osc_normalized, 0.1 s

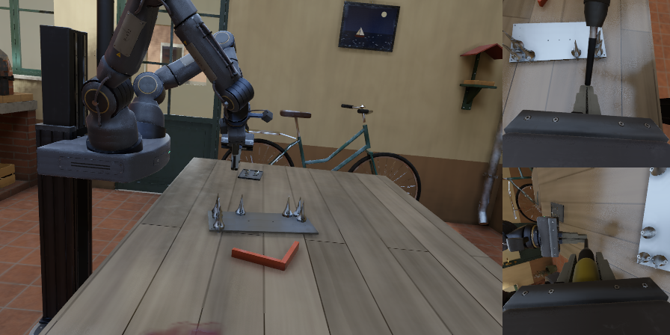R 423 -124 213, -1 70 -71, 17 -70 -69, 35. L 422 -20 123, 0 -60 -80, -100 0 0, 1. Base. Camera 482 -1251 415, 0 97 -23, 100 2 9

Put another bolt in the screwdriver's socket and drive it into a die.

[0.000, 0.011, 0.002, 0.000, 0.000, 0.000, 0.99, 0.000, 0.000, 0.000, 0.000, 0.000, 0.000, 0.99, 0.000, 0.000, 0.000]
